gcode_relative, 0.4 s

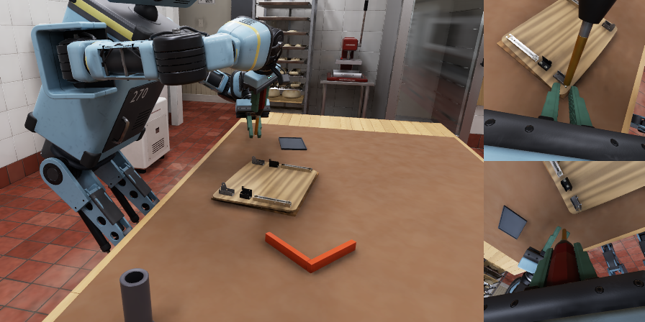R 480 -9 210, -13 40 -91, -46 -84 -30, 30. L 460 52 101, 23 -65 -72, -94 -33 0, 16. Base. Camera 662 -1072 426, -20 92 -35, 98 22 2

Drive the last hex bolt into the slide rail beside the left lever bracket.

T1 G91 G1 X10.9 Y-23.7 Z5.9 A-1.7 B-0.9 C1.9 S0.3
T2 G91 G1 X-3.9 Y13.0 Z13.1
